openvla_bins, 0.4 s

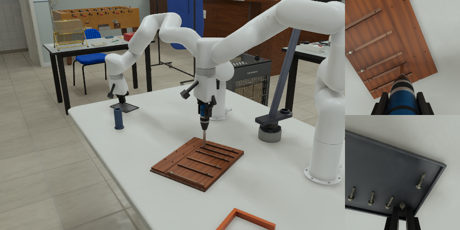R -296 -93 1947, 12 81 58, -91 -14 39, 10. L 129 -21 1326, 2 92 39, -48 -34 81, 37. Camera 688, -3 -92 -39

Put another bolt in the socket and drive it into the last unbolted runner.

128 128 128 128 128 128 0 128 128 128 128 128 128 79
